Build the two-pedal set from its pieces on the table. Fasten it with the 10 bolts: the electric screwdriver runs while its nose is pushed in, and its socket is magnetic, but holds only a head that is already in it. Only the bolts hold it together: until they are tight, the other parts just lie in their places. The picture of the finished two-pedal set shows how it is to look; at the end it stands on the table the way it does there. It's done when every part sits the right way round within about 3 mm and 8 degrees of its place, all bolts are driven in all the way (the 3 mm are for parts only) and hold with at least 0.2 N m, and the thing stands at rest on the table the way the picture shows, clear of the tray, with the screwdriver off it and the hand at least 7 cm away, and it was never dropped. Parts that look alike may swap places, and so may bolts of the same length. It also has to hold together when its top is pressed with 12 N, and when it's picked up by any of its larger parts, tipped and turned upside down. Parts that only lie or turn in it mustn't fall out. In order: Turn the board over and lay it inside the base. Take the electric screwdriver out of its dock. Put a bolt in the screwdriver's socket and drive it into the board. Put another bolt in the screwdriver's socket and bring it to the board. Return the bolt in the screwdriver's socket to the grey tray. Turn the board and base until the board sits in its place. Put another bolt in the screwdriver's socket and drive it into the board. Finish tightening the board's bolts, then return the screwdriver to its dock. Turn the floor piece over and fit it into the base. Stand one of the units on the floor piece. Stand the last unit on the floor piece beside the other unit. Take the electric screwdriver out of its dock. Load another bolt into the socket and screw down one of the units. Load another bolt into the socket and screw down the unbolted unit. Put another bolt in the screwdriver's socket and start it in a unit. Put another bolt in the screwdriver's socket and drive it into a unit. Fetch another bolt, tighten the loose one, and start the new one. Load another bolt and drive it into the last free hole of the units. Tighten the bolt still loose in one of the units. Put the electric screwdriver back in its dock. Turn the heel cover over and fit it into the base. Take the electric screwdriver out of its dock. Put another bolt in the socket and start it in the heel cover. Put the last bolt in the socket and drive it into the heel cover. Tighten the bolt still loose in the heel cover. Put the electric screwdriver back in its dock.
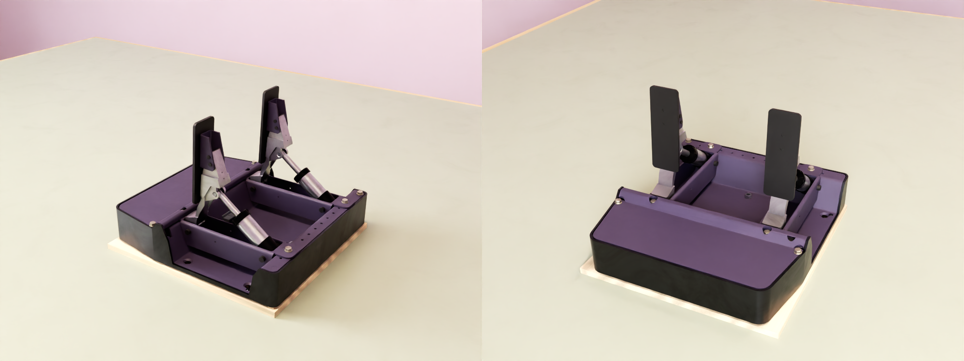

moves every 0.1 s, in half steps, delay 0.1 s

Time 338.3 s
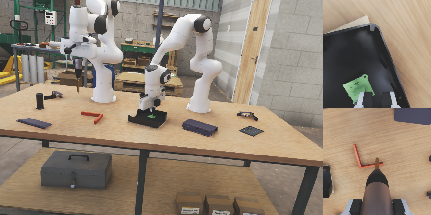C517 R389554572500600500403500523037e393469688 L494621614509597524570477568011e546482651

L504500480493554515500
L505500479492554513500
L504500480489554512500
L504500480489554512500
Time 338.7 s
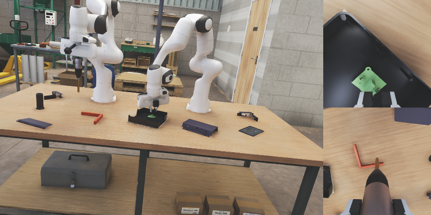C517 R389554572500600500403500523037e393469688 L495622610506599516593489534011e548482650

L503500478489554510500
L505500477488554508500
L504502482490550508500
L503500484492544507500
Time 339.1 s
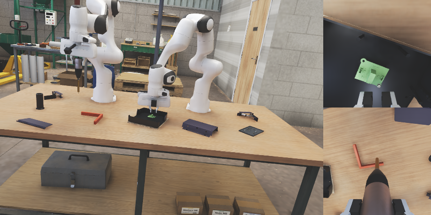C517 R389554572500600500403500523037e393469688 L495621606503600507600497499011e549481649

L502500487493534505500
L501500491494520502500
L502500495498510501500
hold
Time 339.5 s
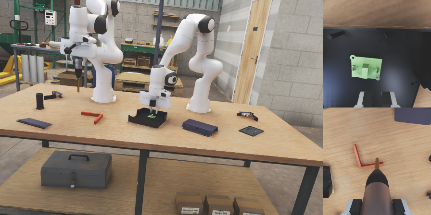C517 R389554572500600500403500523037e393469688 L496622602500600500595500468011e550482648

hold
hold
hold
hold
